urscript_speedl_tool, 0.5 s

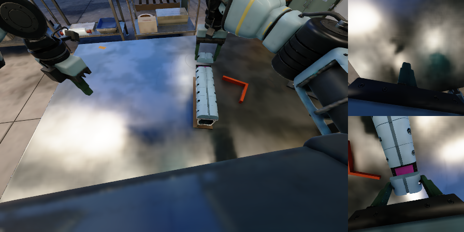R 148 322 516, 0 100 0, -100 0 9, 76. L -296 295 279, 1 100 0, 93 -1 -36, 0. Base. Camera 1206, 0 85 52, 100 0 0

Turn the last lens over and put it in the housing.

speedl(in_tool([0.037, -0.001, 0.040, 0.01, 0.03, -0.02]), a=5) # right
rq_move(102) # right
speedl(in_tool([0.000, 0.000, 0.000, 0.00, 0.00, 0.00]), a=5) # left
rq_move(254) # left
set_base([0.000, 0.000, 0.000])
